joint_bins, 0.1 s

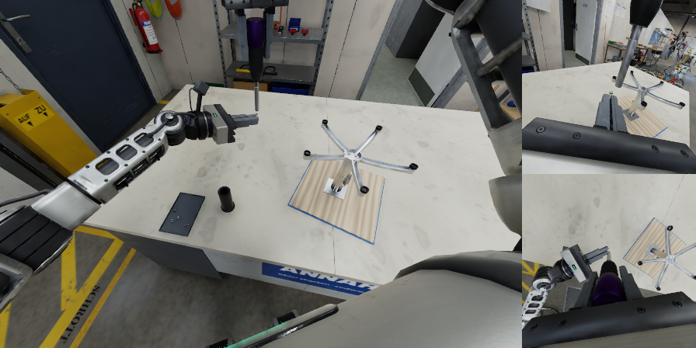R joints 116 21 -99 60 -70 102 39, 539 -150 433, 1 -1 -100, 0 -100 1, 37. L joints 59 12 -65 68 -59 35 -68, 544 -140 271, 16 -97 -19, -99 -17 0, 2. Torso joints 462. Base. Head -18 50. Camera 113 -24 570, 61 -20 -77, -31 -95 0

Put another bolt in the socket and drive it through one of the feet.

127 127 128 127 127 127 127 62 128 128 128 128 128 128 128 0 128 128 128 128 128 128
